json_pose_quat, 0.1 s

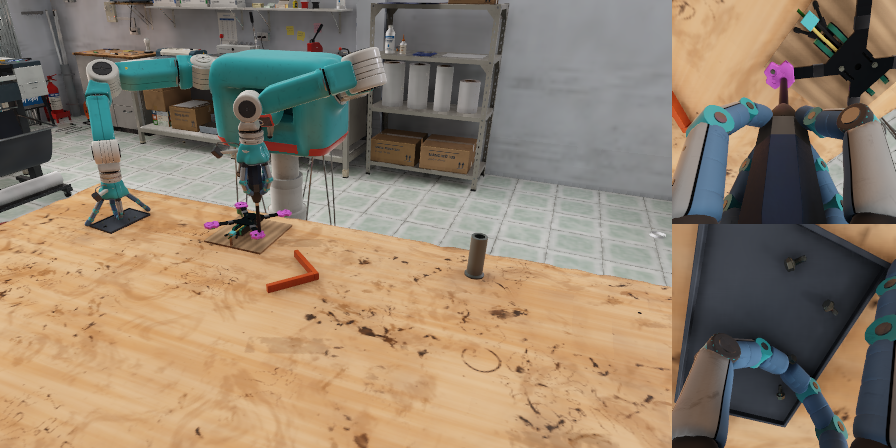R 469 -341 2, 3 -2 -100, -48 -88 0, 0, tips 0 -5 111, 88 0 115, 0 6 111, -92 0 112. L 467 165 176, 1 1 -100, -13 -99 -1, 27, tips 0 20 122, 21 0 122, 0 -20 122, -20 0 122. Base. Camera 1450 790 635, -83 -34 -44, -38 93 0
{"right": {"position": [0.469, -0.341, 0.002], "rotation": [0.005, 0.968, -0.249, 0.016], "gripper": 0.000, "thumb": [0.000, -0.005, 0.111], "index": [0.088, 0.000, 0.115], "middle": [0.000, 0.006, 0.111], "ring": [-0.092, 0.000, 0.112]}, "left": {"position": [0.467, 0.165, 0.176], "rotation": [0.005, -0.998, 0.065, -0.002], "gripper": 0.027, "thumb": [0.000, 0.020, 0.122], "index": [0.021, 0.000, 0.122], "middle": [0.000, -0.020, 0.122], "ring": [-0.020, 0.000, 0.122]}, "base": [0.000, 0.000, 0.000]}

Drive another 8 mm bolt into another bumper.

{"right": {"position": [0.470, -0.341, 0.000], "rotation": [0.006, 0.969, -0.248, 0.016], "thumb": [0.000, -0.004, 0.110], "index": [0.091, 0.000, 0.113], "middle": [0.000, 0.002, 0.109], "ring": [-0.088, 0.000, 0.115]}, "left": {"position": [0.467, 0.166, 0.170], "rotation": [0.006, -0.998, 0.065, 0.000], "gripper": 0.012, "thumb": [-0.001, -0.006, 0.106], "index": [-0.014, 0.002, 0.096], "middle": [-0.002, 0.016, 0.096], "ring": [0.015, 0.002, 0.096]}}
